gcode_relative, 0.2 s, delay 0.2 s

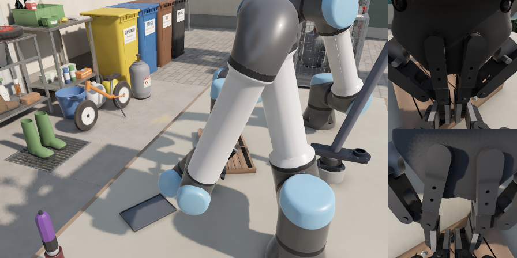R 360 131 812, 1 2 -100, 99 -11 1, 4. L 363 149 807, -17 -92 -34, -98 18 0, 31. Camera 72 1046 1454, 34 -82 -47, -93 -38 -2

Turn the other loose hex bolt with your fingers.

T1 G91 G1 X0.0 Y0.0 Z0.0 A0.0 B0.0 C0.0 S0.0
T2 G91 G1 X0.0 Y0.0 Z0.0 A0.0 B0.0 C0.0 S0.0
